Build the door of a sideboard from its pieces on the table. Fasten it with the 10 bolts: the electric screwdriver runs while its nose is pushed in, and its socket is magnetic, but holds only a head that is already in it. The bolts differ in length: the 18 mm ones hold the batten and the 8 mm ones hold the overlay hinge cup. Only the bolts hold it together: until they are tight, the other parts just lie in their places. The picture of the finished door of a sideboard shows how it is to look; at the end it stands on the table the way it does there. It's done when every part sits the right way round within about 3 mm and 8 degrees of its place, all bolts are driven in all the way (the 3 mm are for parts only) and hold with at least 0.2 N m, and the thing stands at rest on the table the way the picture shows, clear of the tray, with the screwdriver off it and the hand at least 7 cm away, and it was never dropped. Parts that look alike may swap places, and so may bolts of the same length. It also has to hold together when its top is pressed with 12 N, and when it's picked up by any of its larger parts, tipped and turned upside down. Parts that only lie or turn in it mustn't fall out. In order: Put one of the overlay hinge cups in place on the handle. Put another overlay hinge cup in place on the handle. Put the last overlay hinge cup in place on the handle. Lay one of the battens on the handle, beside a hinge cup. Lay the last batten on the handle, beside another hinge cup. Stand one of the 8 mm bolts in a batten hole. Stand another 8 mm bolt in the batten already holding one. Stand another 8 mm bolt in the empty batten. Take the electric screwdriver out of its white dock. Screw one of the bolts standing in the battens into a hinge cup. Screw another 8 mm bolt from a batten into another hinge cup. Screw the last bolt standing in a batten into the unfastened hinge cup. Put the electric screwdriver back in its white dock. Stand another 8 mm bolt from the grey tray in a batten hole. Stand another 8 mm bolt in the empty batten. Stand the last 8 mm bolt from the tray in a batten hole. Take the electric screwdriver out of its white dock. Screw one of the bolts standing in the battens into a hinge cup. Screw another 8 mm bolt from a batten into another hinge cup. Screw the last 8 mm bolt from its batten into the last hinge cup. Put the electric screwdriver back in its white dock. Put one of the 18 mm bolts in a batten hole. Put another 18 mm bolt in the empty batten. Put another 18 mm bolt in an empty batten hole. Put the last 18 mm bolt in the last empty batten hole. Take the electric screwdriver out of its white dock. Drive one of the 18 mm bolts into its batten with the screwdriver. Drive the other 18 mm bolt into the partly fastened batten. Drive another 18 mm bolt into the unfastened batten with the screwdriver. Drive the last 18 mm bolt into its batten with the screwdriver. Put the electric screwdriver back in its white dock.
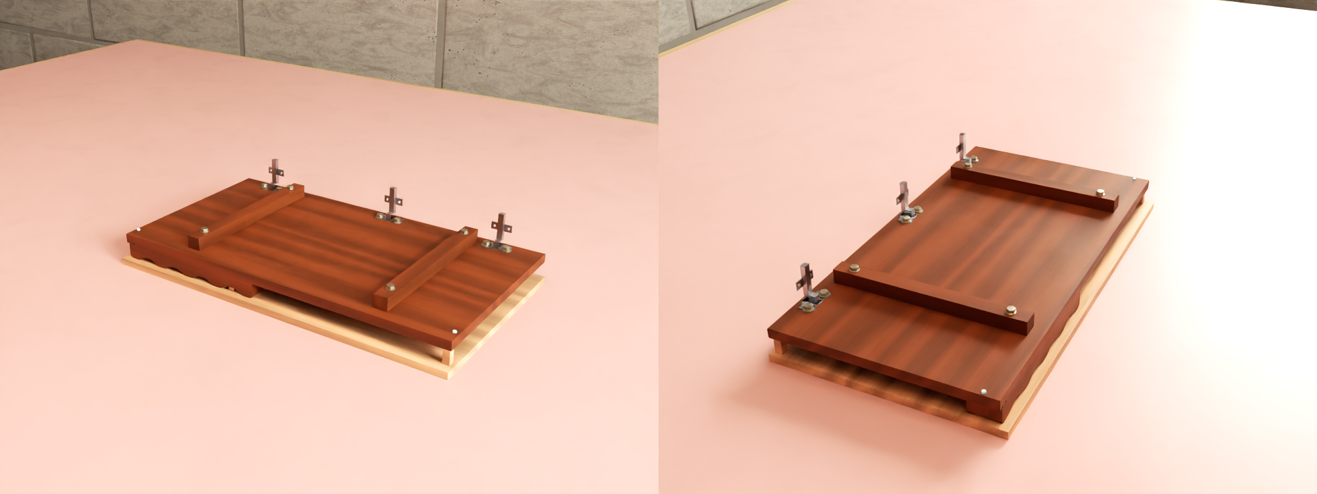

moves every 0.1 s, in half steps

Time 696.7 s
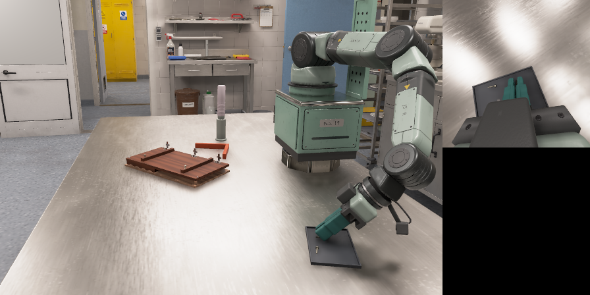C517 R556608446436574519529500596007e611513496

hold
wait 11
R500496500
R500486500
R502476500
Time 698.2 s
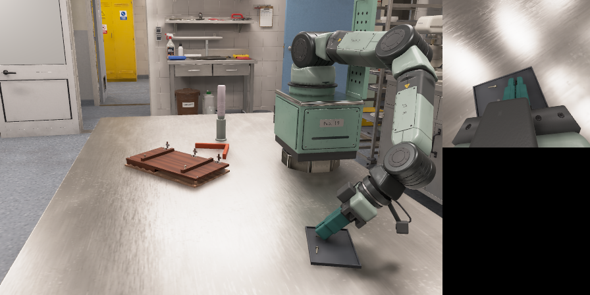C517 R555607446436574519529500596006e611513496

R502472500
R498470504500502498500
R489470516498502494500
R479468533496504488500
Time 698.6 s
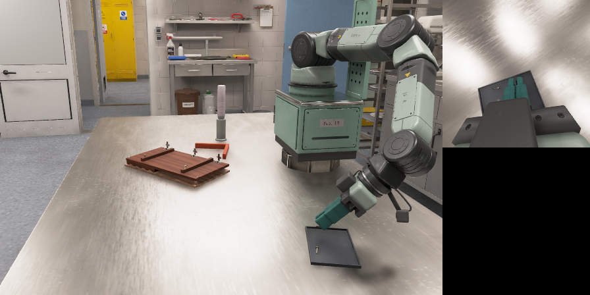C517 R555601447437575519530500595006e611506496

R466470559495506480500
R455474576491506474500
R451480586489508472500
R449484590489508470500
